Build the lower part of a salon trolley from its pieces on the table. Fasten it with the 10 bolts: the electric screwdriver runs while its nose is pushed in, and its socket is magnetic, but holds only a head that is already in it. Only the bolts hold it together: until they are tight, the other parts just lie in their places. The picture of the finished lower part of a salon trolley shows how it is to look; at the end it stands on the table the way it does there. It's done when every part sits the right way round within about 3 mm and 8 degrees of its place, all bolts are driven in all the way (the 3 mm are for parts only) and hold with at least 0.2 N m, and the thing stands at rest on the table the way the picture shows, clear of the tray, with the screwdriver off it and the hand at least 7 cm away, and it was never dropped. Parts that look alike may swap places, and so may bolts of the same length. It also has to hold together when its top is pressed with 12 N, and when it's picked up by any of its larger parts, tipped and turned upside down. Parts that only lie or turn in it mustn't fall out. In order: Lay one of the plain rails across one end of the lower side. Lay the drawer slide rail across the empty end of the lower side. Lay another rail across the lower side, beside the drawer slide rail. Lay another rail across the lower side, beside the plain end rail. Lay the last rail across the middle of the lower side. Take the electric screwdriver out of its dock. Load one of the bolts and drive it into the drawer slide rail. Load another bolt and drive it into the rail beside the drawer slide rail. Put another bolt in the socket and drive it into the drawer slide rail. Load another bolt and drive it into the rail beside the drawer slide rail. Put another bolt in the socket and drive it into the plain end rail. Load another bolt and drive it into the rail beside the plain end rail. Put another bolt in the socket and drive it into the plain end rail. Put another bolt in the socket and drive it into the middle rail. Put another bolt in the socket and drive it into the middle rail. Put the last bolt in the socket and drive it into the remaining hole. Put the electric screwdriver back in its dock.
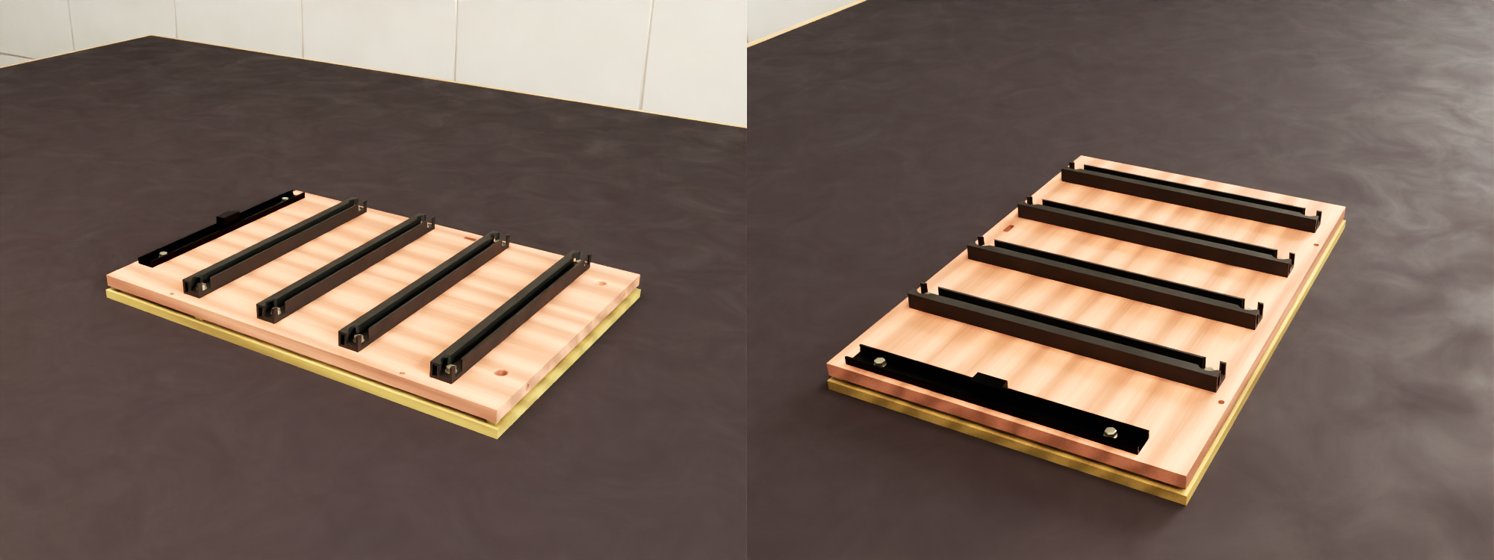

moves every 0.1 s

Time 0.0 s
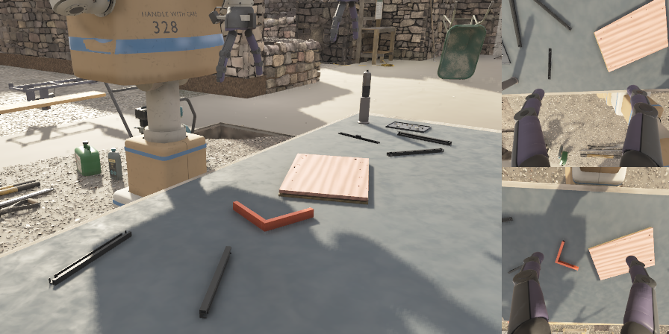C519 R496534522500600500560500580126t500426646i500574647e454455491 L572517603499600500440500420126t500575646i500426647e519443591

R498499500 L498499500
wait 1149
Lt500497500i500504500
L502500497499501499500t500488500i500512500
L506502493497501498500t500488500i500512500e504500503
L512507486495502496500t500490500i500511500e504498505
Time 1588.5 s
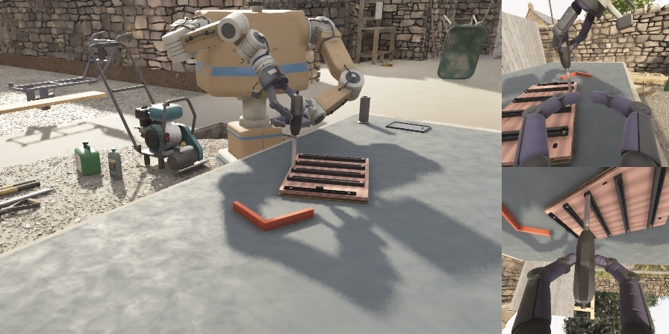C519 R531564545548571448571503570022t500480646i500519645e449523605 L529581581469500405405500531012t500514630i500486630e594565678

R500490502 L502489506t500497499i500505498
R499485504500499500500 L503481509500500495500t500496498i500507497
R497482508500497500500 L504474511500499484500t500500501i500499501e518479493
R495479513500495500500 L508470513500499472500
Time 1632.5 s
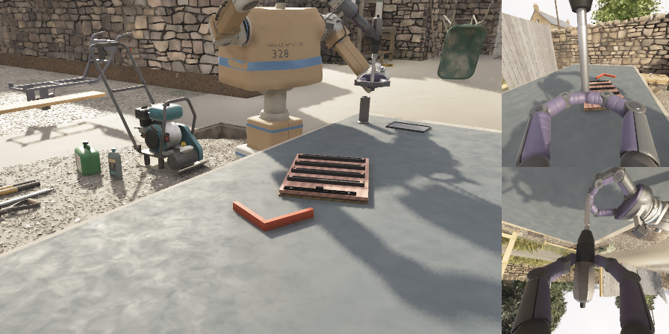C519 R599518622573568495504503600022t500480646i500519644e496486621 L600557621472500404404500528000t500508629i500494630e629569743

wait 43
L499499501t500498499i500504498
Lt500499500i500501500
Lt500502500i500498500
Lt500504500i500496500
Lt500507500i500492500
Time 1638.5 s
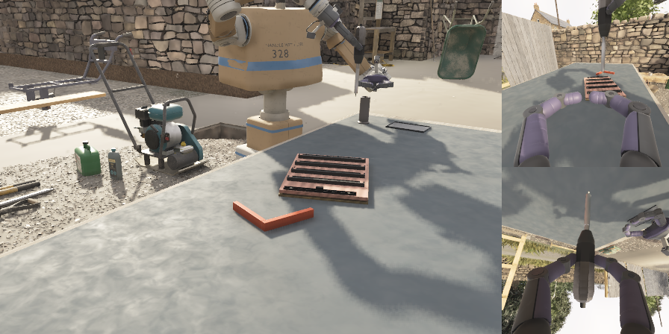C519 R583524607573568492509502600022t500480646i500519644e478494615 L607560636472500404404500528009t500513630i500487630e635570760

R462518465500502500500 L521503531
R463518466500502500500e469513499 L522503530
R461519466500503500500 L522503530
R459518466500503500500 L521502530
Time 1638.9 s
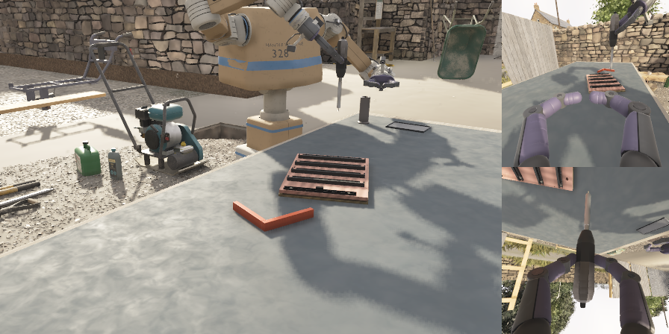C519 R565534590573567489512502599022t500480646i500519644e463500614 L617562650472501404404500528009t500513630i500487630e639567774

R460519466500503500500 L521502530
R464519467500503500500 L522503529
R465522468500503500500 L521503529
R464524468500503500500 L520503529
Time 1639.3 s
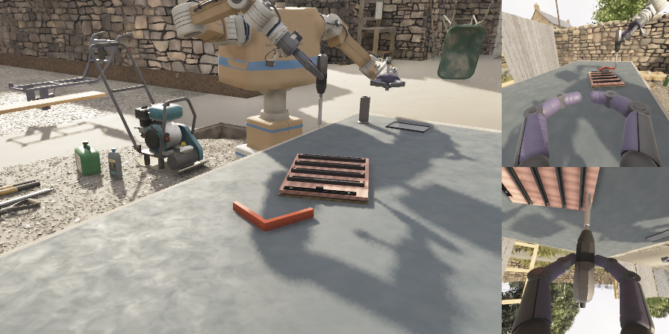C519 R549543575573567487516502599022t500480646i500519644e453506615 L626563663472501404404500528009t500513630i500487630e641561787

R465522468499503500500 L518503526e504485522
R467523470499503500500 L516504521
R474527477 L512503517
R481528484500502500500 L510502514
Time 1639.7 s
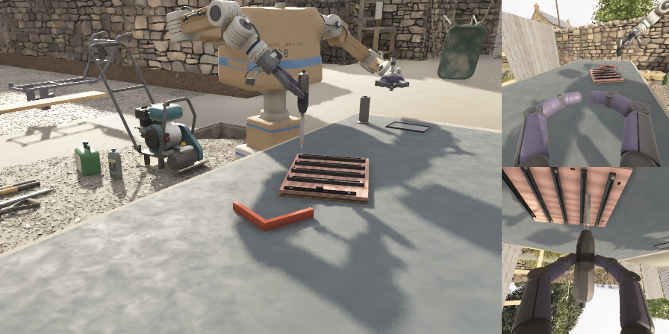C519 R535555562572567484520502598022t500480646i500519644e449511616 L633565672472500404404500528009t500513630i500487630e642555796

R492522494 L508501511
R498515500 L506501509
R500506503
L501499502
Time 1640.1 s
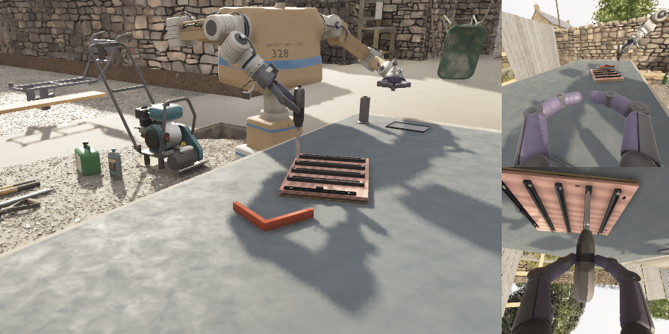C519 R533562560572567484521502598022t500480646i500519644e448514617 L635566675472500404404500528009t500513630i500487630e642554798

hold
hold
hold
hold
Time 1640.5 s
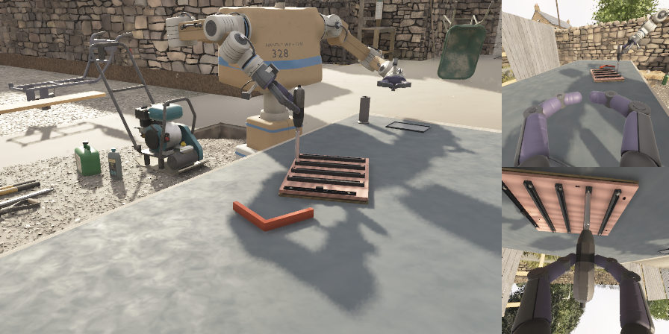C519 R533562560572567483521502598022t500480646i500519644e448514617 L635566675472500404404500528009t500513630i500487630e643554798

hold
hold
hold
hold
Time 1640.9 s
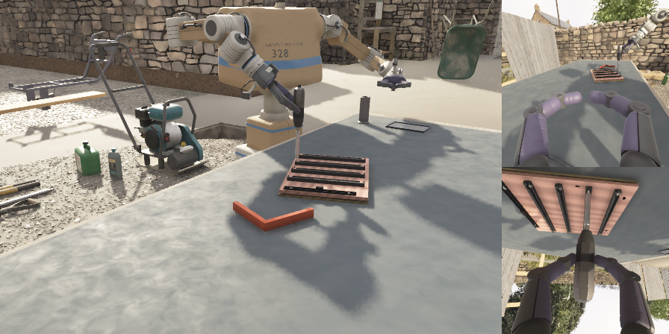C519 R533562560572567483521502598022t500480646i500519644e448514617 L635566675472500404404500528009t500513630i500487630e643554798

hold
hold
hold
hold
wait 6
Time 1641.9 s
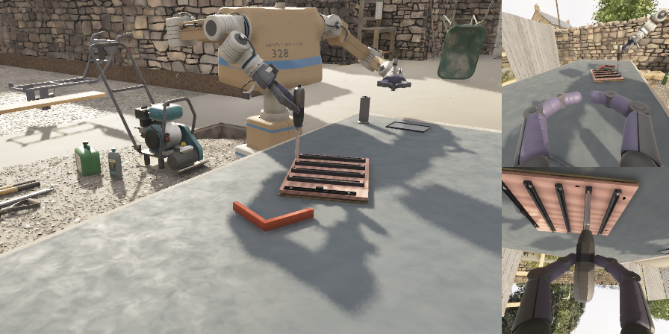C519 R533562560572567483521502598022t500480646i500519644e448514617 L635566675472500404404500528009t500513630i500487630e643554798

hold
hold
hold
hold
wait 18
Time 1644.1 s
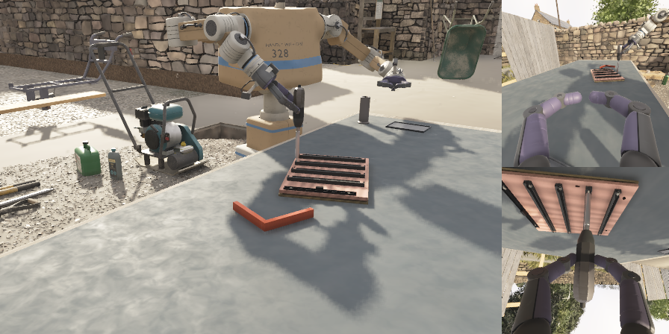C519 R533562560572567483521502598022t500480646i500519644e448514617 L635566675472500404404500528009t500513630i500487630e643554798

hold
hold
hold
hold
hold
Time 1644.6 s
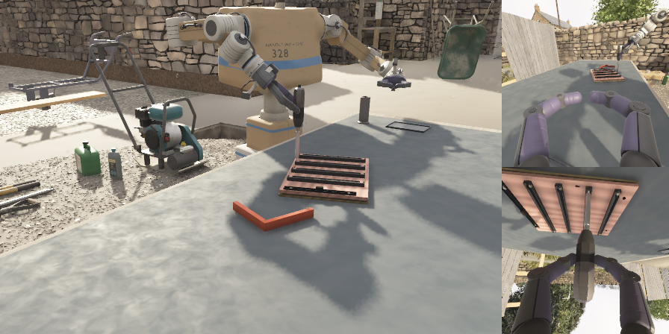C519 R533562560572567483521502598022t500480646i500519644e448514617 L635566675472500404404500528009t500513630i500487630e643554798

hold
hold
hold
hold
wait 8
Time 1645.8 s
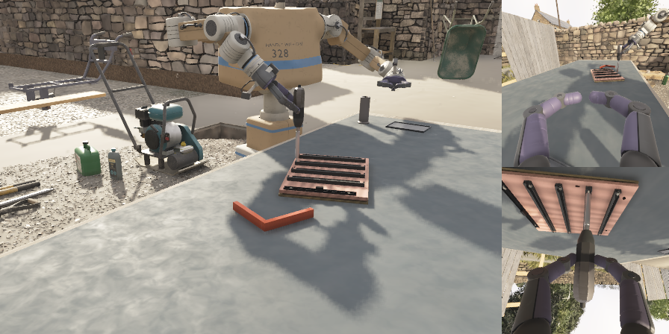C519 R533562560572567483521502598022t500480646i500519644e448514617 L635566675472500404404500528009t500513630i500487630e643554798

hold
hold
hold
hold
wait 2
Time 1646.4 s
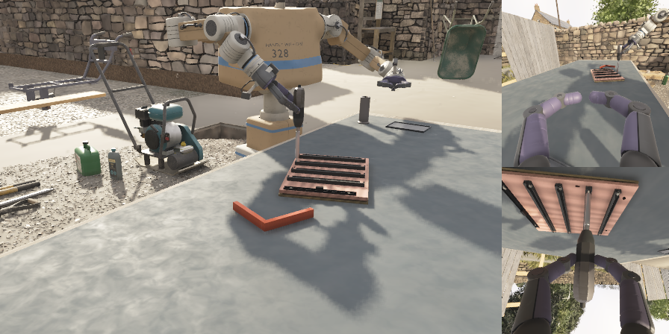C519 R533562560572567483521502598022t500480646i500519644e448514617 L635566675472500404404500528009t500513630i500487630e643554798

hold
hold
hold
hold
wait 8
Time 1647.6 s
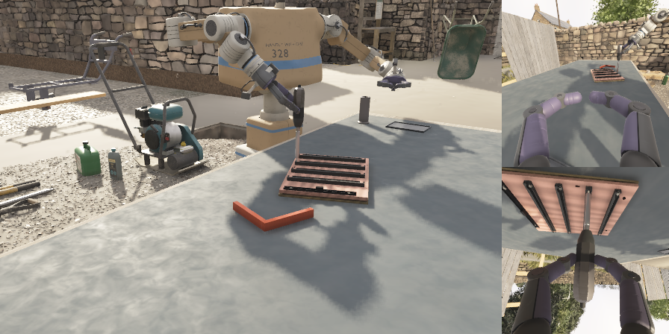C519 R533562560572567483521502598022t500480646i500519644e448514617 L635566675472500404404500528009t500513630i500487630e643554798

hold
hold
hold
hold
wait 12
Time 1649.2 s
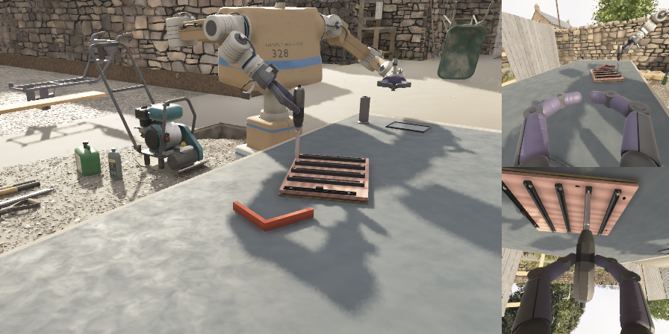C519 R533562560572567483521502598022t500480646i500519644e448514617 L635566675472500404404500528009t500513630i500487630e643554798

hold
hold
hold
hold
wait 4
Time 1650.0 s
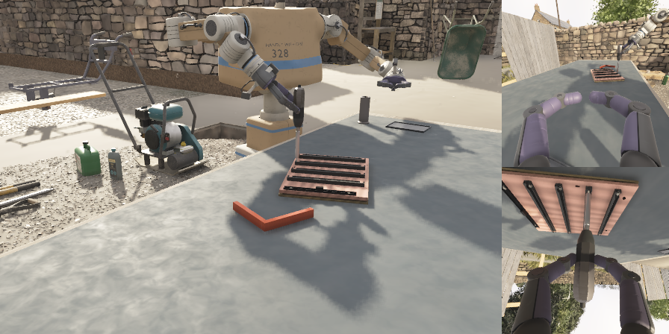C519 R533562560572567483521502598022t500480646i500519644e448514617 L635566675472500404404500528009t500513630i500487630e643554798

hold
hold
hold
hold
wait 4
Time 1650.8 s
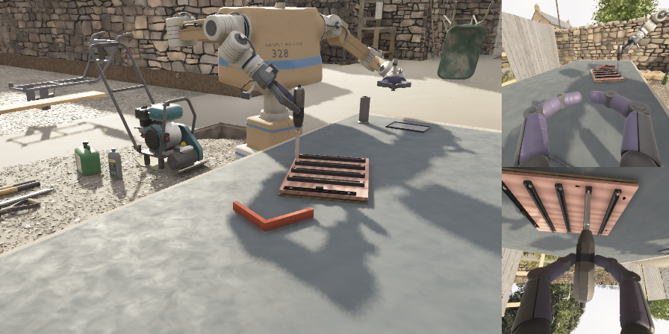C519 R533562560572567483521502598022t500480646i500519644e448514617 L635566675472500404404500528009t500513630i500487630e643554798

hold
hold
hold
hold
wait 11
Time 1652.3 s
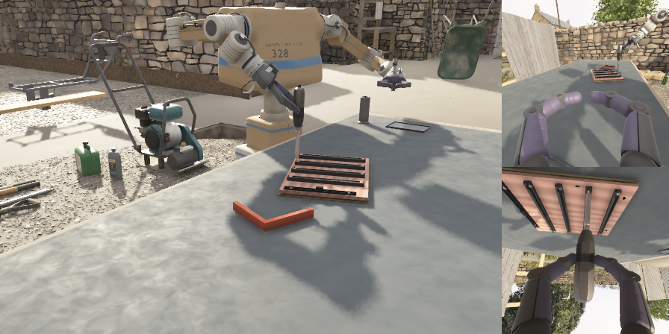C519 R533562560572567483521502598022t500480646i500519644e448514617 L635566675472500404404500528009t500513630i500487630e643554798

hold
hold
hold
hold
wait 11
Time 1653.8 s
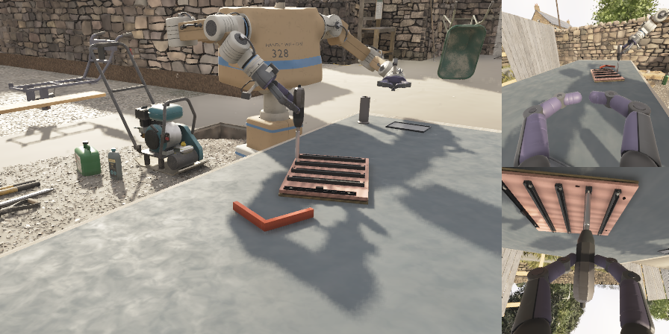C519 R533562560572567483521502598022t500480646i500519644e448514617 L635566675472500404404500528009t500513630i500487630e643554798

hold
hold
hold
hold
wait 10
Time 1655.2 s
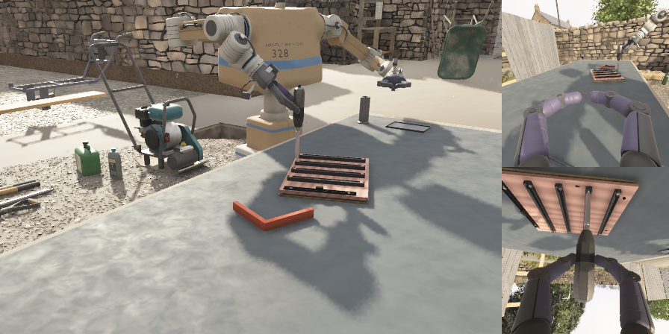C519 R533562560572567483521502598022t500480646i500519644e448514617 L635566675472500404404500528009t500513630i500487630e643554798

hold
hold
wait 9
R500497502
R502496502
